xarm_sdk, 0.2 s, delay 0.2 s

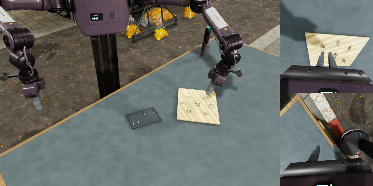R 504 -330 156, 0 0 -100, -100 0 0, 44. L 505 462 62, -4 -31 -95, 92 -38 8, 13. Base. Camera 1271 -79 772, -75 18 -64, 24 97 -1
right.set_servo_cartesian([504.2, -330.2, 156.0, -180.0, 0.1, -90.1])
right.set_gripper_position(340)
left.set_servo_cartesian([504.5, 462.2, 62.2, 175.2, 17.5, 66.3])
left.set_gripper_position(101)
base.move(0.0, 0.0, 0.0)

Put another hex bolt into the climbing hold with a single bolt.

right.set_servo_cartesian([503.8, -330.1, 156.1, -179.9, 0.2, -90.1])
left.set_servo_cartesian([517.7, 380.4, 67.8, 163.0, 4.4, 52.2])
